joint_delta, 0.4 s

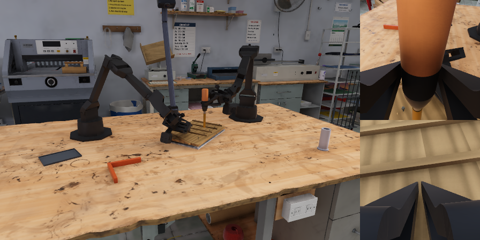R joints 46 30 98 60 57 -114, 281 -30 796, -41 62 -67, 84 54 -1, 3. L joints 45 4 122 111 36 52, 325 50 946, 17 -94 -31, -98 -17 -1, 30. Camera 1417 -471 1230, -90 33 -29, 34 94 1

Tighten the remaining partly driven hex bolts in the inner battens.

L487531511506539468490
